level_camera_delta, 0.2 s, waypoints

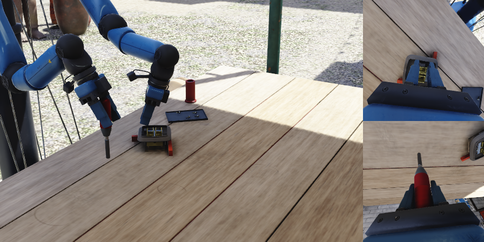R -208 546 1296, 45 88 -17, 37 0 93, 38. L -132 642 1524, -35 94 0, -3 -1 100, 24. Base. Camera 740, -1 39 92, 100 2 0

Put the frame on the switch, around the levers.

R500499500500500500490 L501498499500500500500 B500500500
